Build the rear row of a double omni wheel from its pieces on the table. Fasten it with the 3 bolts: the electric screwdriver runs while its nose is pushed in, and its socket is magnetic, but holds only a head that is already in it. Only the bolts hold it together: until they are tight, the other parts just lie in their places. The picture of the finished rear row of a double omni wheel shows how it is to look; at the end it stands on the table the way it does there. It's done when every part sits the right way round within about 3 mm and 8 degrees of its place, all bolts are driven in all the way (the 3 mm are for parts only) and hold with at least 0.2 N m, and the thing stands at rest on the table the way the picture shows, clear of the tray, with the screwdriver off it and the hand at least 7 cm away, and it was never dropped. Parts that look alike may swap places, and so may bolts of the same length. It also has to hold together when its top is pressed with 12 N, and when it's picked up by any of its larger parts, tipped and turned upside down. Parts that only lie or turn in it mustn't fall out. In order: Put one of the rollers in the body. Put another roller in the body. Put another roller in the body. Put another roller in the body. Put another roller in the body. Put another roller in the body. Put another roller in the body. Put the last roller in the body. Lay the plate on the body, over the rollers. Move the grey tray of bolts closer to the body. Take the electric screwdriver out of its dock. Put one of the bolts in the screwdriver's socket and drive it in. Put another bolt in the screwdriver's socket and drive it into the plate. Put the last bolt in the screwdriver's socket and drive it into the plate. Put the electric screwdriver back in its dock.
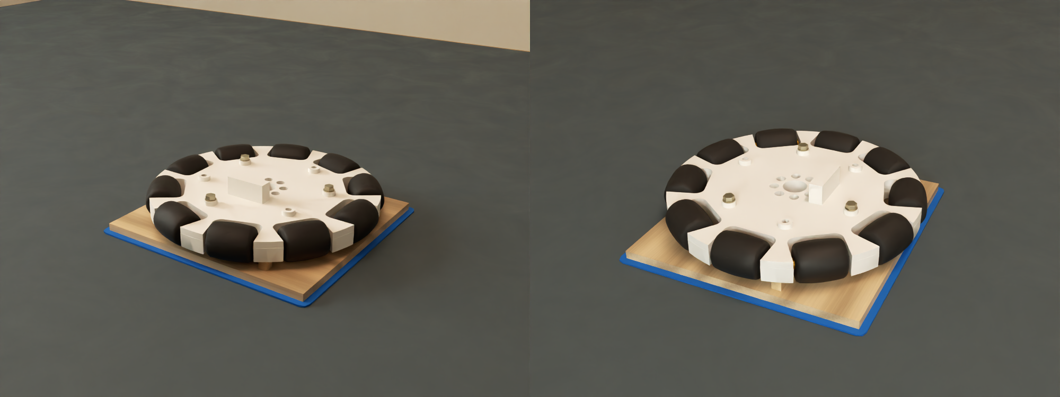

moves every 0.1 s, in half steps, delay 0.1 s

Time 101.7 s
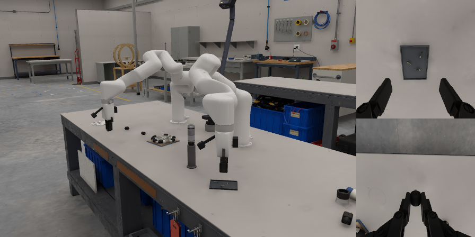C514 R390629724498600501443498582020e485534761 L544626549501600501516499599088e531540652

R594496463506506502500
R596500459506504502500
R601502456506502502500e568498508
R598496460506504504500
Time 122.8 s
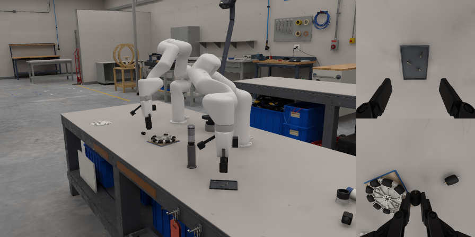C514 R453627722508599486467516593020e502509797 L544626549501600501516499599088e531540652

R571516486494490498500
R551526491492490498500
R524532499492492498500
R510528499494494498500
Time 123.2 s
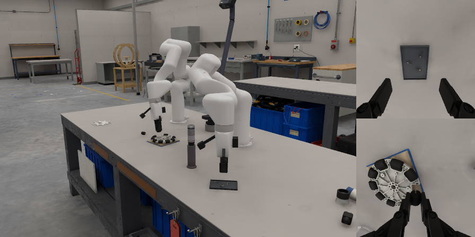C514 R467631719511598482460521589020e502508799 L544626549501600501516499599088e531540652

R502520500
R500508500498498500500
hold
hold
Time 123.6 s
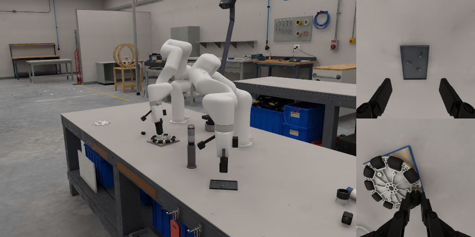C514 R467634719512597480458523588020e504509796 L544626549501600501516499599088e531540652

R500500500
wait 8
R500502500
R498506500
R498508498
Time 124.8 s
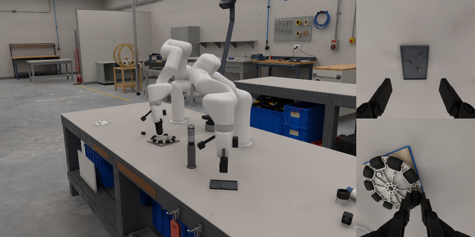C514 R467635719512597480458523588020e504509796 L544626549501600501516499599088e531540652

R496510498500502502500
R498510498
R500508498
R498508498
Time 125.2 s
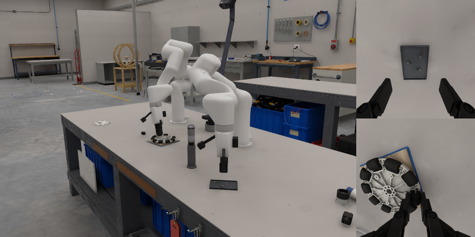C514 R466637718511597480459523588020e505510793 L544626549501600501516499599088e531540652

R500508500
R500500500
hold
hold
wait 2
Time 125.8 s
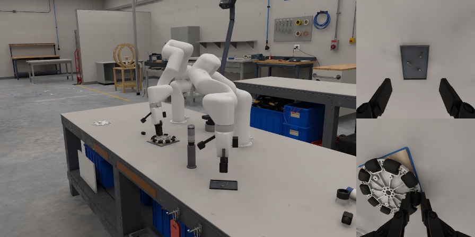C514 R466638718511597480459523588020e506511792 L544626549501600501516499599088e531540652

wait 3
R498502502
R496504502
R494506502
hold
R494504502
R496502502
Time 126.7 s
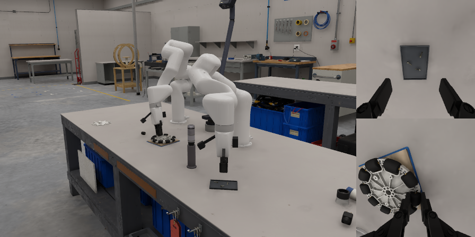C514 R466638718512597480458523588020e506511792 L544626549501600501516499599088e531540652

R498500502
R500502504
R502502504
hold
R500504500
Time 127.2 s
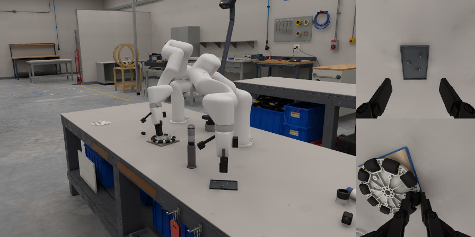C514 R467638718511597480459523588020e505511792 L544626549501600501516499599088e531540652

R496504500
R498504500
hold
hold
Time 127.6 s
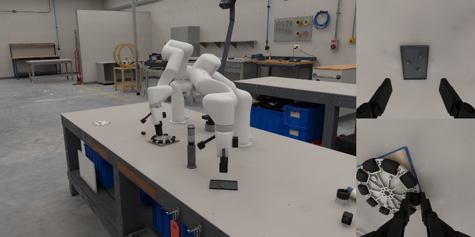C514 R466638718511597480459523588020e506511792 L544626549501600501516499599088e531540652

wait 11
R498500500500500500515
R498500500500500500511
hold
hold
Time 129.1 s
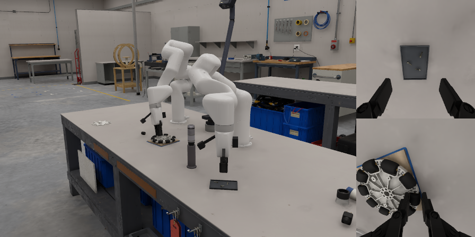C514 R466638719511597480459523588030e506511792 L544626549501600501516499599088e531540652

R502498500
R500486500
R498474502
R498462502504508500500
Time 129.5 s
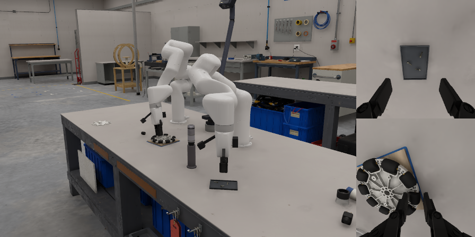C514 R466637719511597480459523588031e505510793 L544626549501600501516499599088e531540652

R500458504506518498504
R494458504508526498500e488488539
R487468509510532497500e525498517
R485474509510534497500
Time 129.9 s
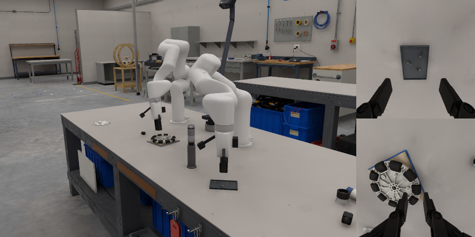C514 R465629720510598482470520593034e500507802 L544626549501600501516499599088e531540652

R477488517510536499500
R475498523510536499500
R470502526510536499500
R466504528508536500500
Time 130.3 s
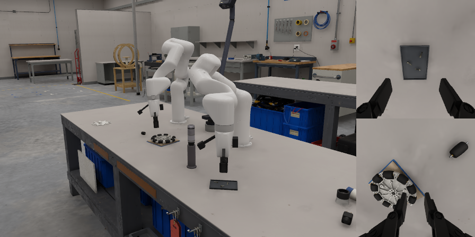C514 R461626723507599487496513599035e508508801 L544626549501600501516499599088e531540652

R466508528508534500500e511506487
R462510532510536501500
R464510532510536501504
R466508530508534502500
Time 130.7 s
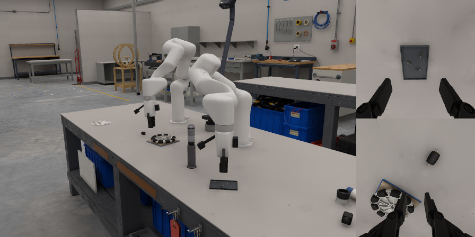C514 R453628729504600492523507597035e511510798 L544626549501600501516499599088e531540652

R460508532508536502500
R462510530508536502500
R464508528506534502500
R469508524506530504500
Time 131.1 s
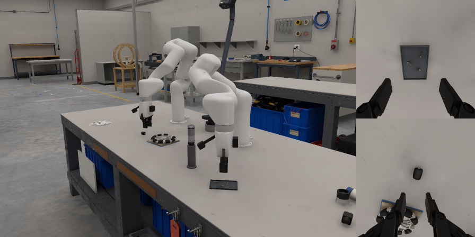C514 R446630736502600497548502588039e513512793 L544626549501600501516499599088e531540652

R475506519504522504500
R489504509502512502503
hold
hold
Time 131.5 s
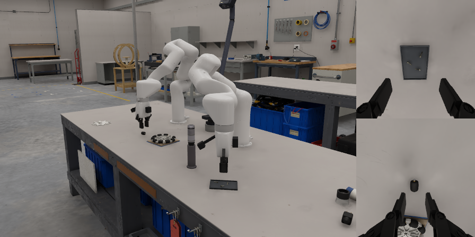C514 R441631740499600500562501579039e515514790 L544626549501600501516499599088e531540652

hold
R500500500500500500495
hold
hold
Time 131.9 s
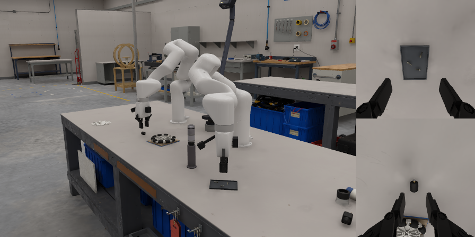C514 R440631740499600500562501578042e515514790 L544626549501600501516499599088e531540652

hold
hold
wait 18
R500502500
R496508500
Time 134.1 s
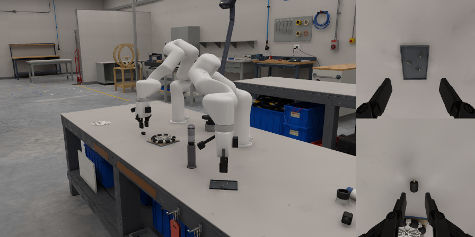C514 R440631740499600500562501578038e515514790 L544626549501600501516499599088e531540652

R494516500
R494528500
R494536500
R496532500
